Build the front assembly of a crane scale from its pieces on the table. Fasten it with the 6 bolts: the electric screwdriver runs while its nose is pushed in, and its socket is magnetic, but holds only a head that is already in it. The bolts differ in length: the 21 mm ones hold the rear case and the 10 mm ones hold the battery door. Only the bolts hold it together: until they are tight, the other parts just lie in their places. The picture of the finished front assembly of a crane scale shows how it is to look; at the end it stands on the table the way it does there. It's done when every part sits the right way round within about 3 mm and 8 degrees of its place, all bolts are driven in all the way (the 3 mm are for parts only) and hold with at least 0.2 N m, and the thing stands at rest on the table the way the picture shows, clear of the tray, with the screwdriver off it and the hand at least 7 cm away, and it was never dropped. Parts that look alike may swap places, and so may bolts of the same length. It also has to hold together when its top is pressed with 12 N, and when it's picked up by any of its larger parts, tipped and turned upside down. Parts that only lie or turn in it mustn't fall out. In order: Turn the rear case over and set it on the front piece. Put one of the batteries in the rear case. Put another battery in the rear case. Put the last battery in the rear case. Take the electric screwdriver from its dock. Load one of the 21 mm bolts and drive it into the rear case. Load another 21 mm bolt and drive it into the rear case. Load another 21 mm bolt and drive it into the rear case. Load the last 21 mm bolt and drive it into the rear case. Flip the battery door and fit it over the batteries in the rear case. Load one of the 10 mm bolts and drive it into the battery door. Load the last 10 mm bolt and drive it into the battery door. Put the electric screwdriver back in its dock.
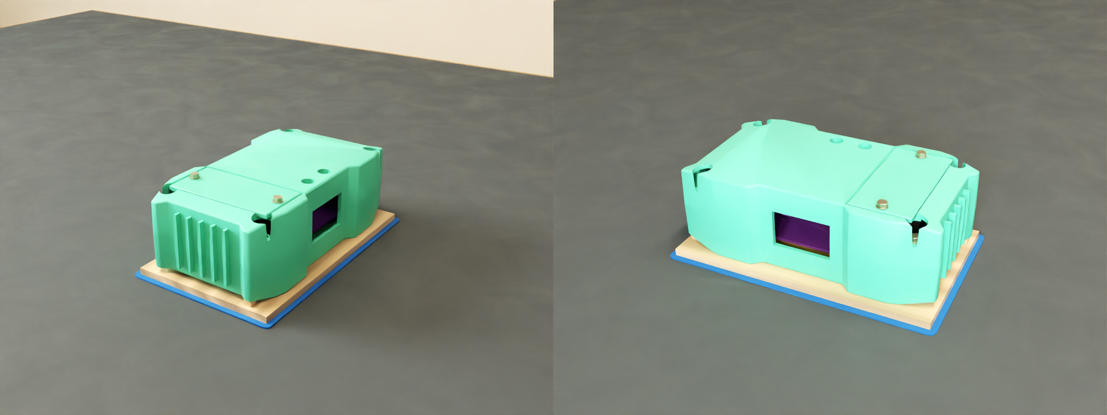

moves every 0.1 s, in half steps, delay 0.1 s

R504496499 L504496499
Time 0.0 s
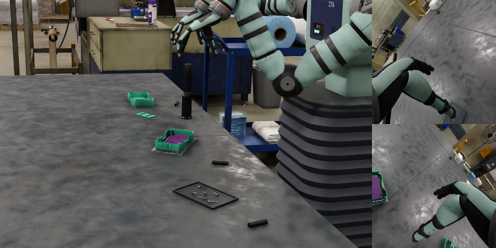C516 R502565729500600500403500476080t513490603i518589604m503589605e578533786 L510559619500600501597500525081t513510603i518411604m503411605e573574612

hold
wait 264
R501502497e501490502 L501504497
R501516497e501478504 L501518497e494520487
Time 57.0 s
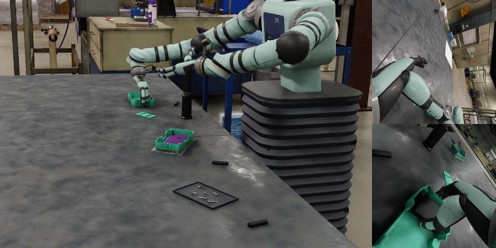C516 R457641814499600500525500403047t513510605i517569605m504571605e518581841 L492576707460475588582447522081t513531589i517390590m503389591e576553623

R502452499 Lt500498501i500502501
R502438499 L504496501t500499501m500501501
R505430496497500499500 Li500502501
R506428487495502497500 Lt500496503i500504503m500502501
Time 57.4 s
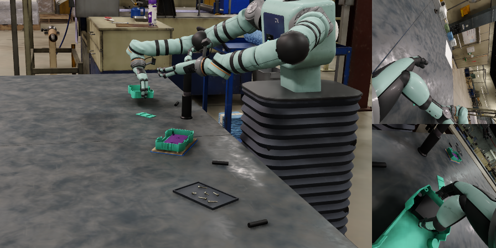C516 R457631814499600500525500403047t514510605i517569605m504571605e519578845 L492576707460475588582447522081t513530590i517392591m503390592e576553623

R510430472489504493500 Lt500491506i500507505m500504502
R515438451482506489500 Lt500485509i500511506m500507503
R517446437479510486500 Lt500487508i500509505
R519448431477510487500t503543484 Lt500491505i500506503m500504502
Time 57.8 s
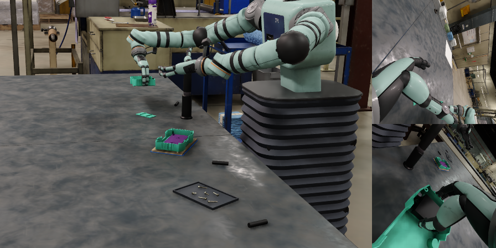C516 R459617806505599490521489403047t514510605i517569605m504571605e519574848 L492576707460475588582447522081t513519597i517401597m503396595e576553623

R517450429475510487500 Lt500501500i500499500m500501501
R515452430474510485500 Lt500513493i501490495m500496499
R516452432474510485500 Lt500512493i501491496m500497500
R517452431474512485500m498483496 Li500495497m500498500
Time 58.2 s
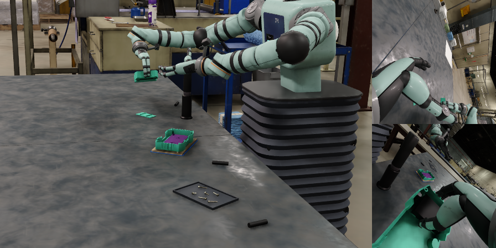C516 R463606790514595471511470405047t514510605i517569605m504571605e519576847 L492576707460475588582447522081t513522597i518398596m503396595e576553623

R522454432475512487500 Lt500502499i500499500m500501501
R524456433475510487500i501473494 Li500501500
R524456431474510485500t502542484 Li500502501
R521454430475510487500 Lt500494503i500506503m500503501
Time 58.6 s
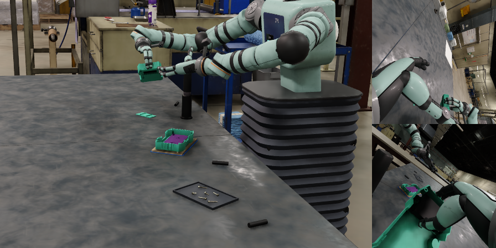C516 R467596774520586453500452412047t514510605i516569605m503571605e520579846 L492576707460475588582447522081t513526595i518396595m503396596e576553623

R519452431475510487500 Lt500488506i500509505m500505502
R517452431474510485500 Lt501481508i499513506m500508503
R518454433477512487500 Lt501484506i500511504
R520454432477512487500 Li500507502m500505502
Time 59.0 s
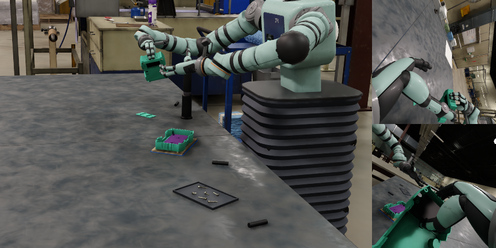C516 R471586758525573437487438423047t512510604i516569605m503571605e521584841 L492576707460475588582447522081t513511601i517408601m503402598e576553623

R524454431475510487500 Lt499513494i500490496m500496499
R525452429475510487500 Li500488496m500495499
R523452429475512487500 L503496501t499513495i500491497m500496500
R520452432475512487500i501474494e500522462
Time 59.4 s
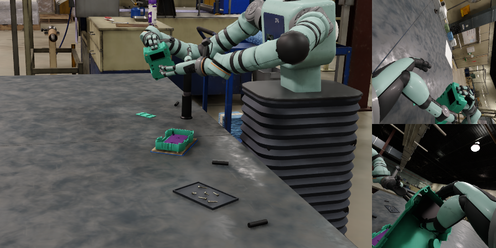C516 R475576742526558423474427437047t512510604i517569605m503571605e522590834 L492576707460475588582447522081t513519598i518401598m503400598e576553623

R518452433475510487500 L504496501t500501500i500501501m500499500
R520454432477510487500 Lt500494503i500506503m500502501
R521460441479510488500 Lt500488505i500510504m500505501
R517472456485508492500 L503496501t500485505i500510504m500507502
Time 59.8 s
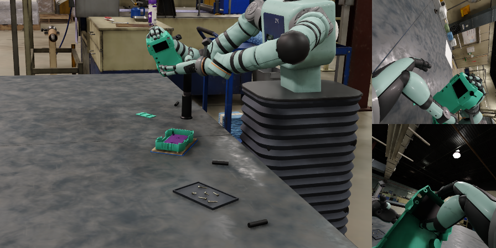C516 R479565727524540412462420453047t511510604i517569605m503571605e522595826 L492576707460475588582447522081t513518599i517404600m503400599e576553623

R510482473491504497500 Lt500504498i500496498m500500501
R503490491495502497500 Lm500497500
Rt505543484
hold
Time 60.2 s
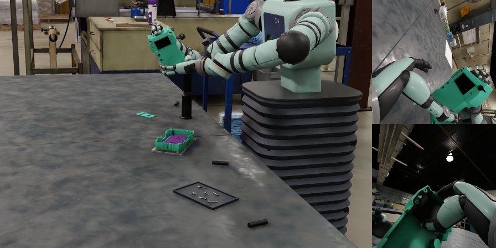C516 R481562722523534409458419459047t511510604i517569605m503571605e522597821 L492576707460475588582447522081t513517599i518403599m503402601e576552623

hold
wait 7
Rt506543484
hold
hold
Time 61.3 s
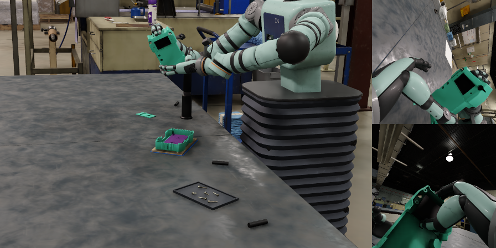C516 R481562722523534409458419459047t512510604i517569605m503571605e522597821 L492576707460475588582447522081t513520598i518402599m503401600e576552623

hold
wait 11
Rt504543484
L496496512503502501500
L487494525503504503500
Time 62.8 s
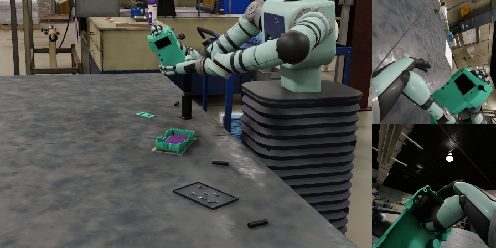C516 R481562722523534409458419459047t513510604i517569605m503571605e522597821 L492576707460475588582447522081t513520598i518402599m503401600e576552623

L476490544501506504500
L469488559501510504500
L472486562501508504500
L480482555
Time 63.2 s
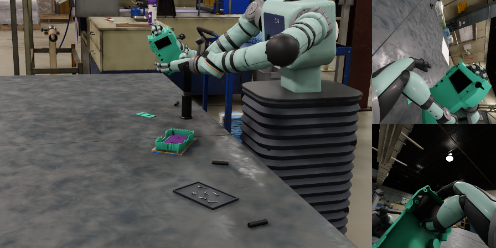C516 R481562722523534409458419459047t513510604i517569605m503571605e522597821 L487574715466472590584449516081t513520598i518402599m503401600e568556628

L491482543501502502500
L495484531
R504496501 L499488517
hold
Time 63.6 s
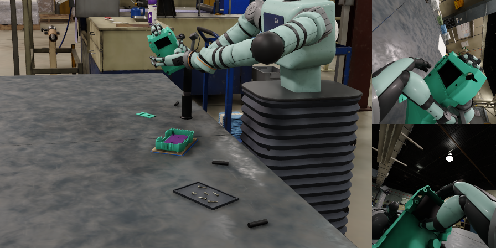C516 R481562722523534409458419459047t513510604i517569605m503571605e522597821 L484571725468471590585450514081t513520598i518402599m503401600e559554633

hold
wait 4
Lt500500501m500502501
Lt500494504i500506504m500507504
Lt500489506i500511506m500512505
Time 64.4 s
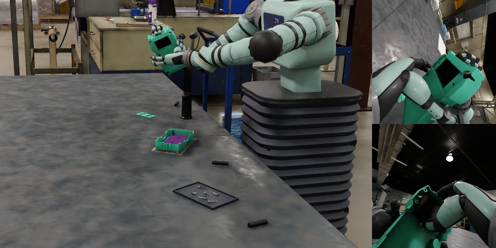C516 R481562722523534409458419459047t513510604i517569605m503571605e522597821 L484571726468471590585450514081t512520599i518402599m503402601e559554633

Lt500489505i500512506m500512504
Lt500497501i500513503m500511501
Li500499499m500511500
Lt501494502i500499500m500499500
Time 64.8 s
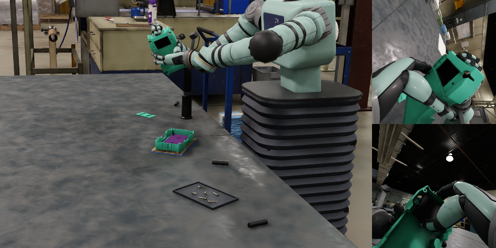C516 R481562722523534409458419459047t512510604i517569605m503571605e522597821 L484571726468471590585450514081t512515601i518413604m503416605e559554633

Lt501482506i500503502m500501501
Lt501472506i500513504m500505501
Lt501471505i499518504m500510500
Li499519504m500512500
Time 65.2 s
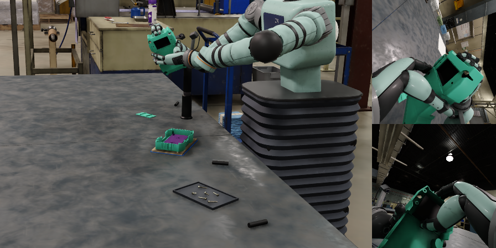C516 R480562722523534409458419459047t511510604i517569605m503571605e522597821 L484571726468471590585450514081t512508604i518410604m504413605e559554633

Lt502480503i499519504m500513500
hold
hold
Lt501478503m500511500
hold
Lt501478503
Rt507542484
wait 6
Lt501480502
Rt506537489i501477496m499485497
Rt502516498i501491499m499494499 Lm500512500
Rt499500500i500501500m500501500 Lm500511500
Rt500499500i500501500
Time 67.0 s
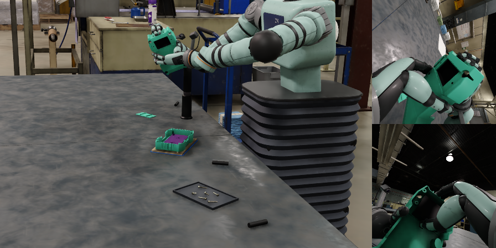C516 R480562722523534409458419459048t512509604i517569605m503571605e522597821 L484571726468471590585450514078t512505604i518413605m503415606e559554633

Rt500499500i500502500m500502500
Rt500499500i501502500m499502500
Rt501497499i501505500m499505500
Rt501490499i502511500m500511500
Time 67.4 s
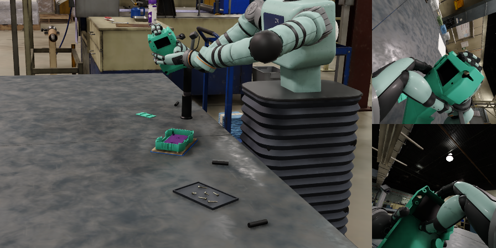C516 R481562722523534409458419459053t511506604i516571605m503574605e522597821 L484571726468471590585450514078t512505604i518413605m503415606e559554633

Rt501490500i502515500m500513500 Lt501481503
Rt501494501i502512499m501506500
Rt501498501i500503500
Rt501496500i500502500m500503500
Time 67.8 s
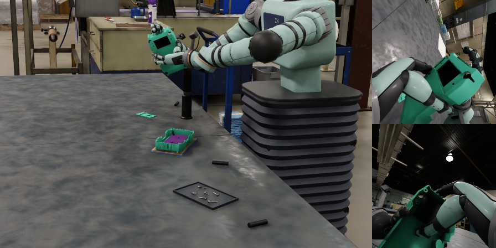C516 R481562722523534409458419459076t512497604i518586605m503586605e522597821 L484571726468471590585450514079t511506604i518413605m503416606e559554633

Ri499500500m500502500
Rt500497500i500499500m500501500 Lt501480503
Rm500498500
R500492513
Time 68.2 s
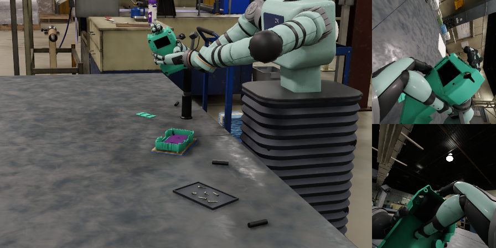C516 R481562722523534409458419459080t513493604i517583606m503587605e522597821 L484571726468471590585450514079t511506604i518413605m503415606e559554633

R497486530
R495480550
R493478563502502499500
R491494575512514498500 Lt501480503
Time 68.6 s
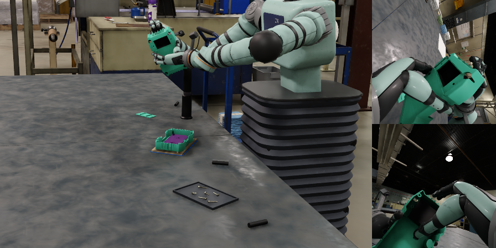C516 R479560730523534409458419459078t513493604i518582606m503586605e523596825 L484571726468471590585450514080t511506604i518413605m503415606e559554633

R492520578523528494500
R494538578533536491500 L504502494490502503500
R496550573539538489500 L506510485481506506500
R498554570539538489500 L507518477471508509500
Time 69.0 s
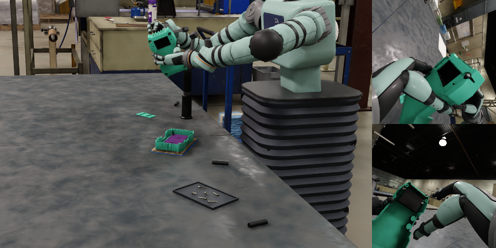C516 R476566747505552415444431455078t513493604i518582606m503586605e527587847 L484572725470475592586452515080t511506604i518413605m503415606e559553633

R499554568541538489500 L509522470466510511500
R496554566542538488500 L509524470462514512500
R491556570544538488500 L508524468459514511500
R488558573546536485500 L508524468460512513500
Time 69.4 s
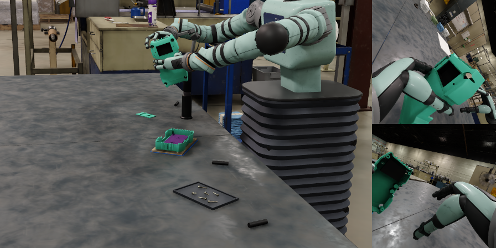C516 R475580763489575435426450455078t513493604i518582606m503586605e533573864 L486579719479498598591464519080t511506604i518413605m503415606e562548630

R487560576545534483500 L506526468462512512500t501481503
R489558575547532483500 L506526468462514512500i499516503
R488560573548530480500 L507524470460514513500
R490558571546526481500 L507524470459512511500
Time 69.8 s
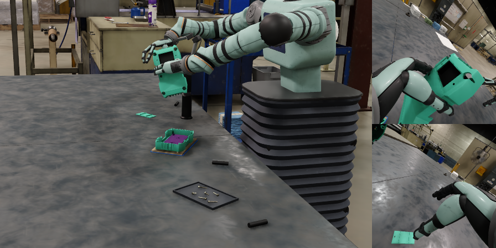C516 R471595781487594468410475463078t513493604i518582606m503586605e536567868 L487586712488526596596479518080t511507604i517413605m503415606e564541629

R490556566544524479500 L507524470459512511500
R492546551534518482500 L510526472460514513500
R494532533523512488500 L512528471460514513500
R497514518515506493500 L512526473462512512500
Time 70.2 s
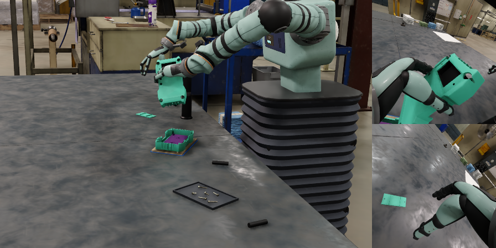C516 R469607794497600496404496474078t513493604i518582606m503586605e533564867 L489593705493553585599493513080t511507604i517413605m503415606e563532630

R502502506 L510524473462512512500
L510524473459514511500
L510524473459514511500
L510526473460512513500
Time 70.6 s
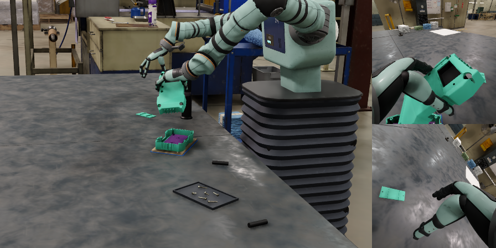C516 R469608796499600501403499476078t513493604i518582606m503586605e531564866 L491600698494575566600505503080t511507604i517413605m503415606e560522635

L510528473460512513500
L510528473459512511500e469468546
L510528473459512511500e473480538
Re499508498 L510528473460512513500e475488533
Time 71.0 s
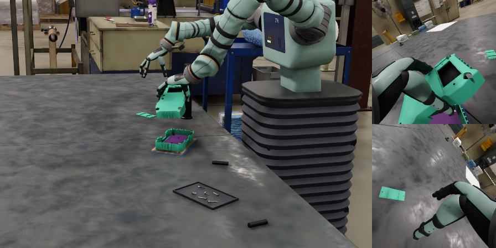C516 R469608796499600501403499475078t513493604i518582606m503586605e531564866 L493608691492590542599514490080t511507604i517413605m503415606e554513644

L512528473460512513500e482500523
R502498499 L513534475459512511500
L512538477461512511500m501511501
L507538483475510508500e487534494
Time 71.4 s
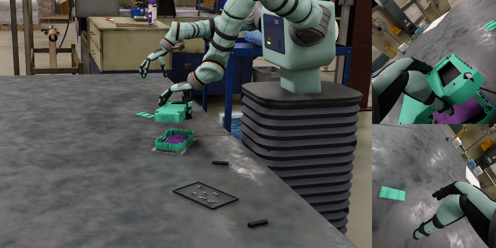C516 R469608796499600501403499475078t513493604i518582606m503586605e531565866 L494616685485598514596518476080t512507604i517413605m503415606e550512649

L506534492489504504500t500482503e492540488
L505520496
L504510499
hold
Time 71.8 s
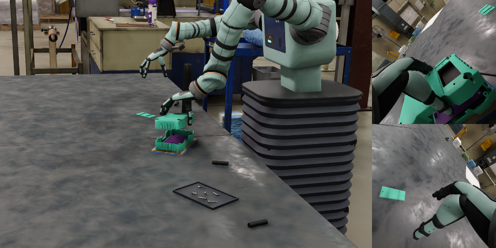C516 R469608796499600501403499475078t513493604i518582606m503586605e532565866 L495623683483598506594518472080t511507604i517414605m503415607e548519648

hold
hold
hold
hold
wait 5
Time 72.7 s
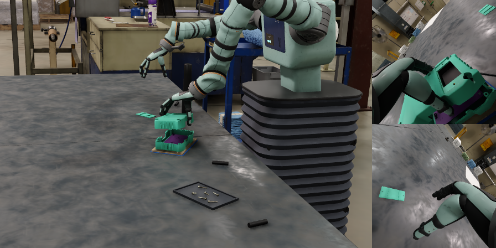C516 R469608796499600501403499475078t513493604i518582606m503586605e532564866 L495623683483598507594518472080t511507604i517414605m503415607e548519648

hold
hold
Lm501512500
hold
hold
hold
hold
hold
hold
hold
hold
Lt500482503
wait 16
L502500499503500501500
L504512499508500504500
L508526498513500506500
L510532497515500508500e525568454
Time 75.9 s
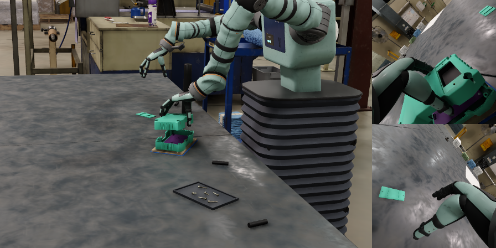C516 R469608796499600500403499475078t513493604i518582606m503586605e532564866 L495624683482598509594520473080t511507604i517414605m503415607e548522646

L507530496515500508500
L505520496
L504512499
L503504501
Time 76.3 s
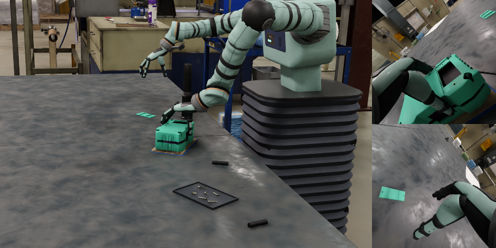C516 R469608796499600501403499475078t513493604i518582606m503586605e532564866 L496631682478596518593526475080t511507604i517414605m503416607e552533639

L503502501
hold
L502500499
L500500500
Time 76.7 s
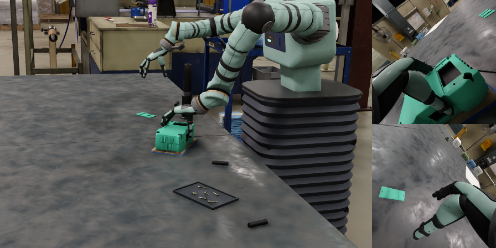C516 R469608796499600501403499475078t513493604i518582606m503586605e532564866 L496632683478596518593526475080t511507604i517414605m503416607e552535638

L498500501
L499502498
L501500497
L503500497
